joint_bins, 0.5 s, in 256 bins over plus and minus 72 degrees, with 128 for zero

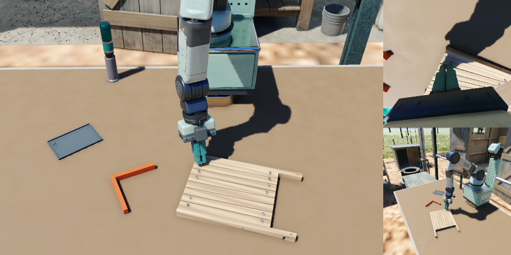R joints 6 51 -4 133 -31 -22 3, 378 -64 44, 28 10 -96, -33 94 0, 6. Camera 1209 -91 915, -74 0 -67, 1 100 0

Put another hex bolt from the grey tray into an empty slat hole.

127 130 127 128 129 127 128 0
